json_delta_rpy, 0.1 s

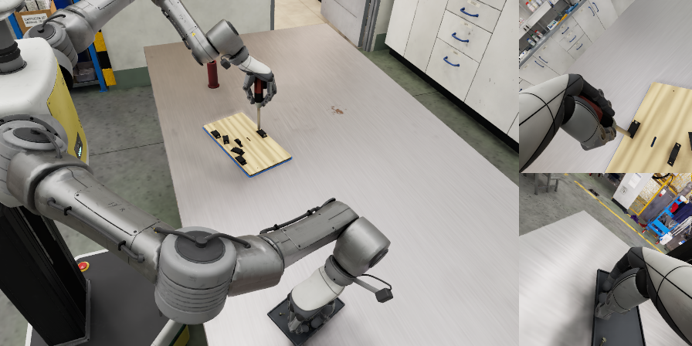R 542 -518 7, 1 -3 -100, -100 -7 -1, 0, tips 18 39 122, 19 62 124, 7 47 80, -11 43 71. L 651 177 134, -3 1 -100, -97 26 3, 19, tips 15 -31 133, 27 -63 135, 8 -67 134, -11 -46 60. Base. Camera 327 -848 794, 22 70 -67, 95 -30 0

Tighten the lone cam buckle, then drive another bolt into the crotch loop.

{"left": {"position": {"x": -0.6, "y": 0.3, "z": -0.2}, "grip": 0.04}}
